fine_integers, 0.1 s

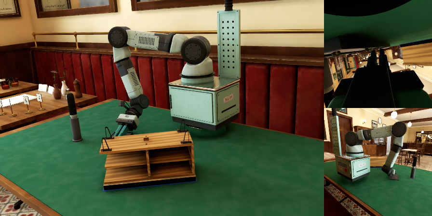R 331 -244 25, 85 19 -48, -21 98 0, 11. Camera 1178 846 573, -69 -66 -30, -67 74 -8
33060,-24391,2494,-2232,20673,1332,1101

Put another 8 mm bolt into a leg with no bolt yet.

33059,-24390,2224,-2231,20673,1332,1101
